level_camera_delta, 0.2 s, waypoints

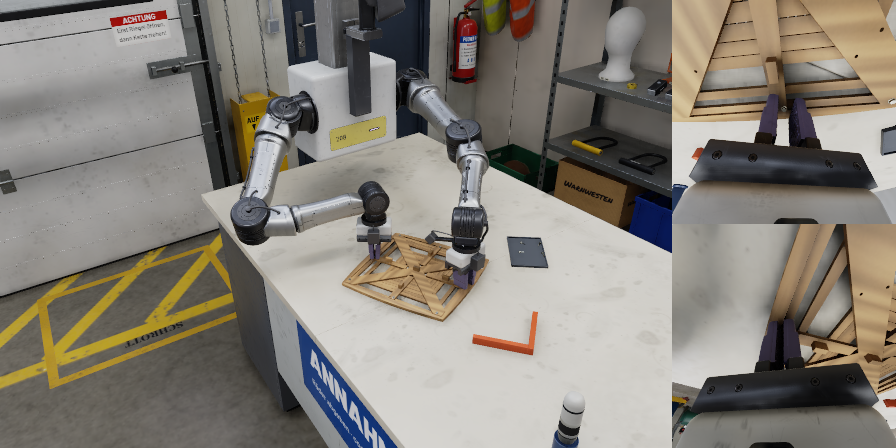R 56 871 1313, 0 100 0, 99 0 -11, 5. L 277 870 1160, 1 100 0, 77 -1 64, 17. Base. Camera 896, -3 51 86, 100 6 0

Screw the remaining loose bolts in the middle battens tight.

R500499500500499500512 L500500500500448500500 B500500500
